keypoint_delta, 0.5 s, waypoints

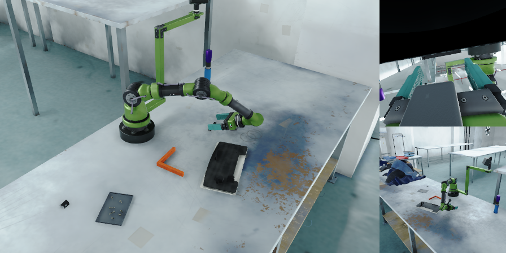R 151 969 1462, -83 36 42, -45 0 -89, 92. Camera 1005, 2 56 83, 100 -3 0

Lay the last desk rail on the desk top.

R499517499
